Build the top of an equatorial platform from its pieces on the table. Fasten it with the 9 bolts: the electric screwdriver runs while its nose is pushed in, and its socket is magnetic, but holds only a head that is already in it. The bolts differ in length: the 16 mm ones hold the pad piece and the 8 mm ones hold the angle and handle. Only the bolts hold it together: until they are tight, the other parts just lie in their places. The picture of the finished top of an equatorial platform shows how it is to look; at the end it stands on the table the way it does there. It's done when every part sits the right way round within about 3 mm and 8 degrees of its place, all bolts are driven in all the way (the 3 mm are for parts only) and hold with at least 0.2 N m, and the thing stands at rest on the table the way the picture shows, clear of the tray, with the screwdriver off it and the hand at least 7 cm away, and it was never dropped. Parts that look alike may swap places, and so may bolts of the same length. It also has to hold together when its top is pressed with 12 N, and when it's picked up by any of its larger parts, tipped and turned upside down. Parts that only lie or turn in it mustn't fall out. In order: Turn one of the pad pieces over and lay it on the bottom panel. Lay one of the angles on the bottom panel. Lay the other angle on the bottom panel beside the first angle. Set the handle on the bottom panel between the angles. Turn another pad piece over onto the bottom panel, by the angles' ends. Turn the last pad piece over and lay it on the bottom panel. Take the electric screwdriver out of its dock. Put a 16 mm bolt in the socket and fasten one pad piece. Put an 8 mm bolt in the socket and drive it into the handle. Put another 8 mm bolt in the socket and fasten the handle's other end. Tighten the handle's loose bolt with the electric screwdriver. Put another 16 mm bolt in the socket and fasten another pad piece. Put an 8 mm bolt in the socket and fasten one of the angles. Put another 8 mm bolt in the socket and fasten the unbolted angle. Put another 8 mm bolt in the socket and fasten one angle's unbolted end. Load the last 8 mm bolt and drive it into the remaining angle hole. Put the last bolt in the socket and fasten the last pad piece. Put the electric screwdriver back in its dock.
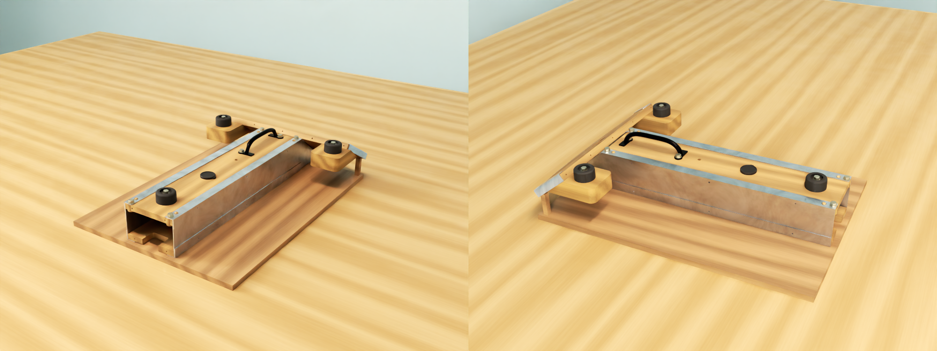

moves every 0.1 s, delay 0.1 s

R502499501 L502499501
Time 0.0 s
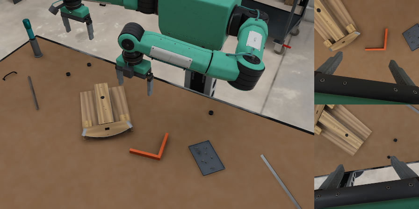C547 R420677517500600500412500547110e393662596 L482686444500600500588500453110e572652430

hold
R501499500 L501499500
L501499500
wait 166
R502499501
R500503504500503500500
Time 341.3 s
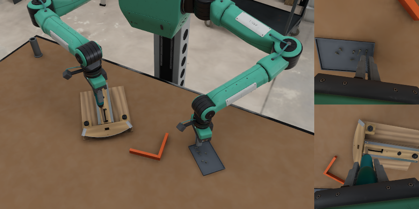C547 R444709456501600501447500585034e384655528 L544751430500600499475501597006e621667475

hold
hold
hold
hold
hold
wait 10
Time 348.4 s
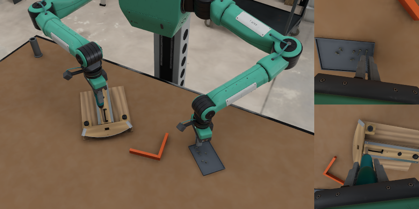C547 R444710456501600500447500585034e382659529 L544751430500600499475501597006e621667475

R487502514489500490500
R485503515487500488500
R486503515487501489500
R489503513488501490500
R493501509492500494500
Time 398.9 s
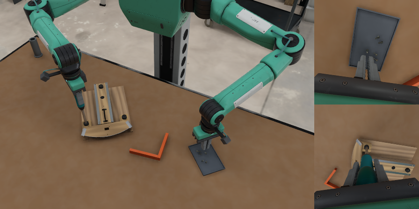C547 R425709452500600500447500585034e378660533 L550751425500600500407500463006e622663476

hold
hold
hold
hold
hold
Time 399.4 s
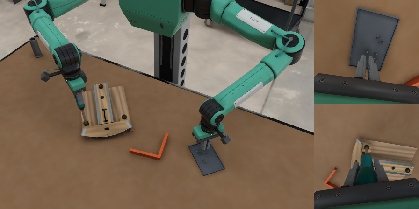C547 R425709452500600500447500585034e378660533 L550751425500600500407500463006e622663476

hold
hold
R499504502
hold
hold
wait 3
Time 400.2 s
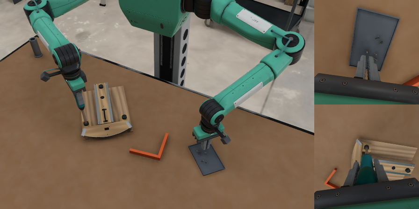C547 R425709452500600500447500585034e378660533 L550751425500600500407500463006e622663476

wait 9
R499503502
R499501502
R499500502
R499500502
R497500505497500499500
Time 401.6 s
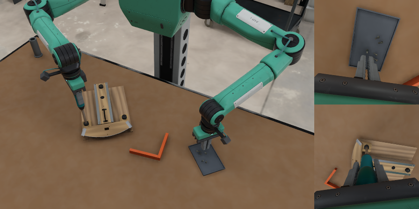C547 R425708452500600500447500585034e378660533 L550751425500600500407500463006e622663476

R494502510493500496500
R490503515488500493500
R489504518486500491500
R489505517486500491500
R491506515487500492500
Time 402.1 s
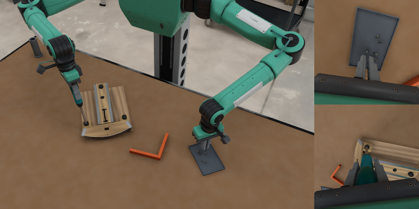C547 R421709459512598482448521583034e367664545 L550751425500600499407500463006e622663476

R494504511490500494500
R497499507
R499495503
R499492503
R499490504
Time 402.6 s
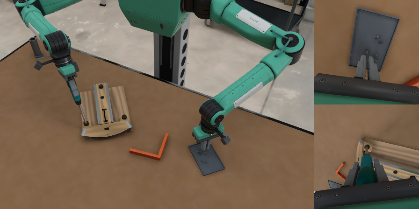C547 R419710462518594472450533580034e359668556 L550751425500600500407500463006e622663476

hold
hold
hold
hold
hold
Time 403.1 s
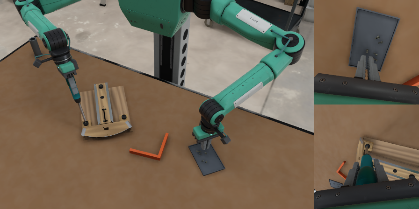C547 R418708463518594472450534580034e359667557 L550751425500600500407500463006e622663476

hold
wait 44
L500501501500499500500
L500503501500497500500
L500504501500497500500
L500504501499498500500
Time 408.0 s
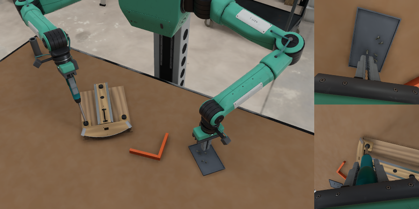C547 R418708463518594472450534580034e359667557 L550752425500600500408500461006e622663476

L500504501499498500500
L500504502500498500500
L499504502
L499504501500499500500
L500503501
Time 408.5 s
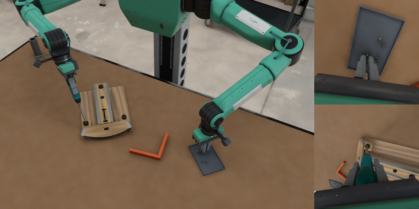C547 R418708463518594472450534580034e359667557 L551755425500600500409500458006e622664475

L500503501
L500502501
L500502501
L500502501
hold
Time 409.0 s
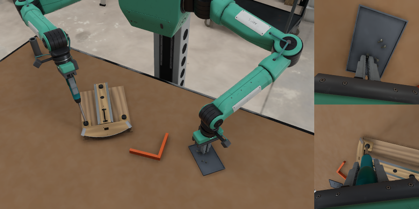C547 R418708463518594472450534580034e359667557 L551757425500600500410500457006e621664475

L500500501
L500501501
L500499501
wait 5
L500499501500500500497
hold
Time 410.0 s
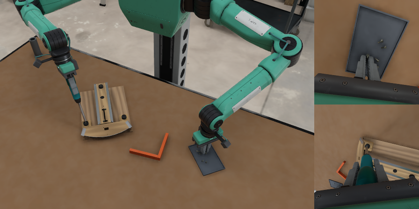C547 R418708463518594472450534580034e359667557 L551758425500600500410500457006e621665475

hold
hold
hold
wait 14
R501498501 L499498502
R506496500501500500500 L499495502
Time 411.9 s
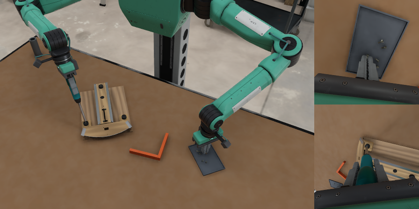C547 R418708463518594472450534580034e359667557 L551758425500600500410500457002e621665475

R514494497501500501500 L500491501
R522490494502500502500 L500486500
R530486492503500502500 L498482500500501500500
R537483490504500503500 L493479500501505502500
R540483490505500503500 L488479500503510504500
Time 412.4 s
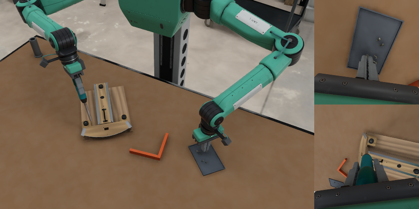C547 R430704459515596476449529581034e367663544 L550751425499600500409499458002e622663476

R541481490505500503500 L483480501504517507500
R541481490505500503500 L479484504505524510500
R542480490505500503500 L475487506506529514500
R543480490504500503500 L474489507505531516500
R543481489504500503500 L474490508503532518500
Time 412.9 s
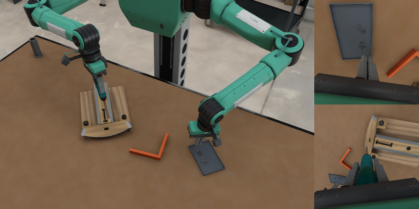C547 R450695454510598485448518583034e382656529 L541744426486598510401487492002e620663474

R544482489504500503500 L474491508502532520500
R544482490504500503500 L473492509501531521500e491505493
R543483491504500503500 L473492510499530522500
R541485491504500502500 L474492510497529523500
R538489492504500502500 L474494510496528524500
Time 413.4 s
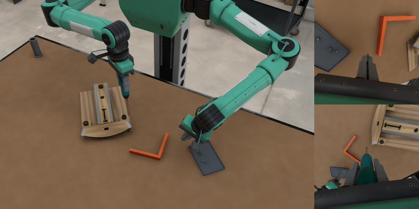C547 R474687447504600494447507585034e406648516 L527739430463588529424453545002e617665471

R532494493503500502500 L473494511494527525500
R523500495502500502500 L474494510493526526500
R512505498502500501500 L474494510492524527500
R505506500 L474493511491523528500
R501503501 L474493512490522529500
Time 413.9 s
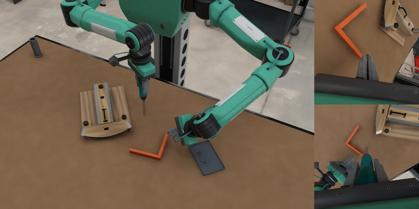C547 R489685443500600500447500585034e425645510 L513737434443570544481438576002e612673469

L474493512489520529500
L475493512488518530500
L476493511487516531500
R500498502500500501500 L478493511487514530500e487520499
L480492511487512528500
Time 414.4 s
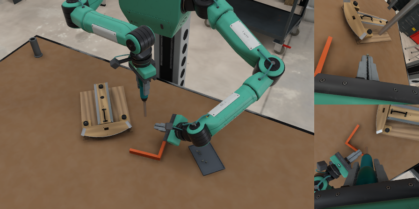C547 R489687443501600500447500585034e425645510 L499734440430545555540461583002e607684468

L483492510489509524500
L487493508492506519500
L490494506494503513500
L493496504496502508500
L497498503498501504500
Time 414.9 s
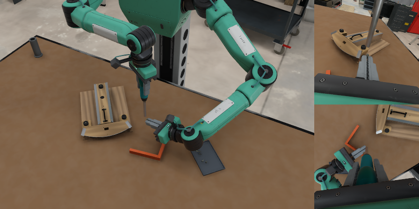C547 R489687443500600500447499585034e426645510 L491731444424526559561497579002e603692469

L499499502
hold
hold
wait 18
R501499502
R502501503
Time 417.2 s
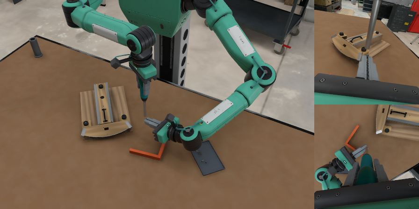C547 R489687443500600500447499585034e426645510 L490730444424524560562500579002e602693469

R503502504
R502502503
R501503502
R500503502
R499502503
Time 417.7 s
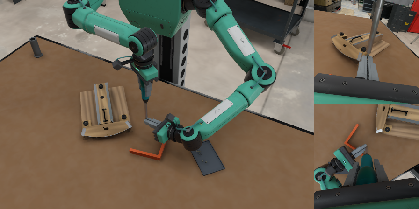C547 R491689444500600501447499585034e426646510 L490730444424524560562500579002e602693469

R499501502
R499500502 L500498502
R500500502
R500500502
R500500501
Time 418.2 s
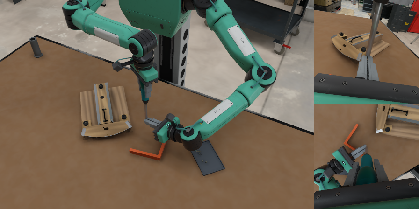C547 R490691444500600501447499585034e425647510 L490730444424524560562500579002e602692469

R500500501
R500498502
hold
hold
hold
hold
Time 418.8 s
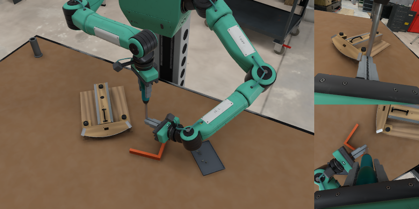C547 R491691444500600500447499585034e426647510 L490730444424524560562500579002e602692469

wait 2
R499499502
R500501502
R500503501
R500504501
R499504501
hold
R499503502
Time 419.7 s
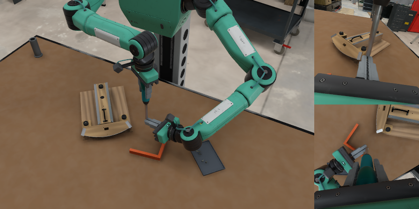C547 R491692444500600501447499585034e426648510 L490731444424525560562500579002e602692469

hold
R500502502500500499500 L500496501501500502507
R500502502 L499496501504500505500
L499498502505500507500
L499498502505500507500
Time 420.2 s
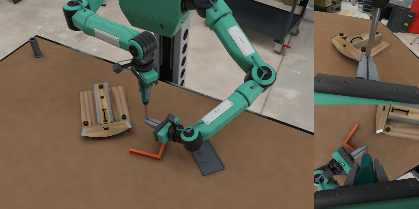C547 R490692444500600501447499585034e426648510 L490730444423522560562500579002e602694469

L499497502505500507500
L499497502506500507500
R500501501 L499498502506500507500
L499498502505500507500
L499497502504500505500
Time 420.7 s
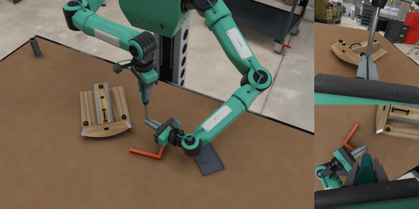C547 R490692444500600501447499585034e426648510 L490730445421506562562500579002e600699471

L499497502
hold
L499497502500500501500
R500500502
R500499502
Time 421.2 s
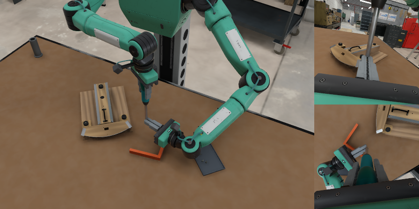C547 R490692444500600501447499585034e426648510 L490730445421501562562500579002e599701472

R500498502
R500498502
R500498502
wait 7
R500498501
hold
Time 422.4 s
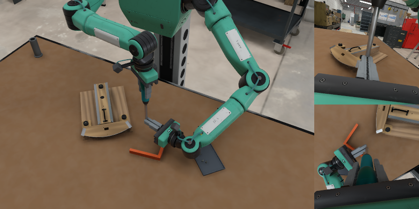C547 R490692444500600501447499585034e426648510 L490730445421500562562500579002e599701472

hold
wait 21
L499500501500500500514
L499500501500500500510
hold
hold
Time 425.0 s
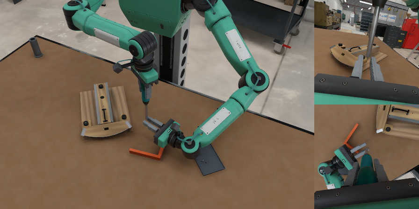C547 R491692444500600501447499585034e426648510 L490730445421500562562500579016e598701472

R500496502 L501498501
R500489502 L504498499
R494484503 L507498495
R481483505 L509498488
R467488507 L511498483500500498500
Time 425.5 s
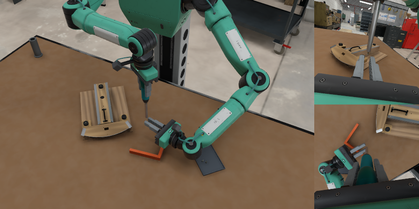C547 R490689444500600501447499585034e425646510 L492730443421500562562500579012e599701472

R455495509 L513500479501500494500
R450502510 L517501477502499488496
R450507511 L520502478503498481500
R451510512 L524504480504497474500
R451512512 L525505482505496469500e507471491
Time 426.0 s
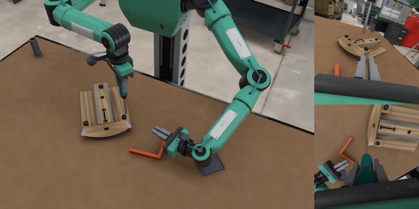C547 R467688447501600501447500585034e405647516 L500731432421511561559487579006e599696469

R452515511 L526504482505493467500
R455519510 L527505483504490466500
R463521508 L530506485504488466500
R474521506 L531506486503486467500
R484519504 L532507486502484468500
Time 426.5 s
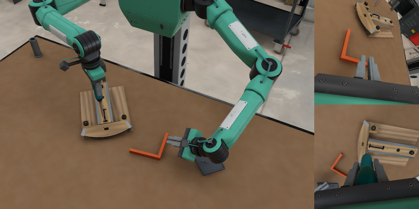C547 R443698452501600501447500585034e387653526 L514734422432551553528452583006e605681466

R492515502 L533508487500482468500
R496510501 L533508489499481470500
L534507490498479471500
L534508491497477472500
R500498502 L534510493495476473500
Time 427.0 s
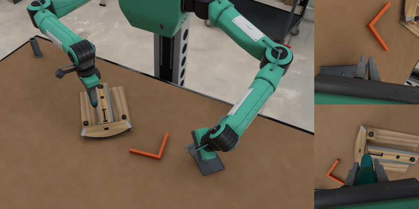C547 R439706453500600501447499585034e384657528 L533739414456583533469451582006e612670468

L533513496493476475500e509488505
L530515500492476477500
L524514504491478480500
L517514507492481484500
L511511507493485489500
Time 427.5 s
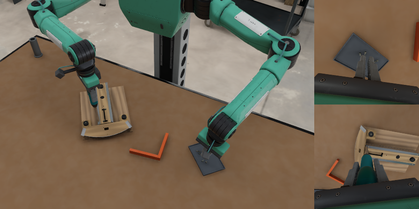C547 R439706453500600501447499585034e384657528 L549747412488599509422485561006e618665472

L506509507495489492500
L502505505496493495500
L500501503
hold
hold
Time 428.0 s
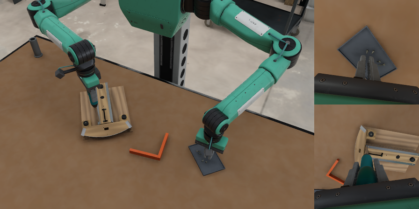C547 R439706453500600501447499585034e384657528 L552751414500600499411500546006e619665473

hold
hold
hold
hold
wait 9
R500500502
